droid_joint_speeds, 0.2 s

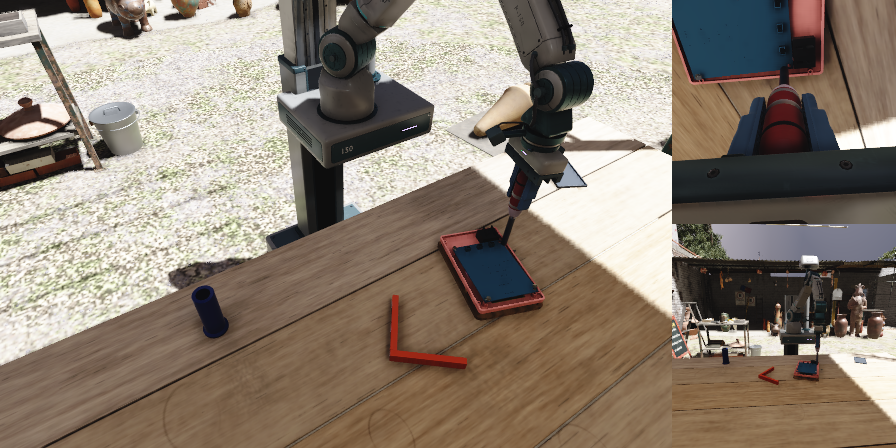R joints -27 36 -26 99 18 50 102, 580 76 164, 1 -2 -100, -95 31 -1, 30. Torso joints 506. Base. Camera 940 -530 688, -63 35 -69, 50 87 -2

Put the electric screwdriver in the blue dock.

[0.00, 0.00, 0.00, 0.00, 0.00, 0.00, 0.00, 1.00, 0.000, 0.000, 0.000, 0.00]
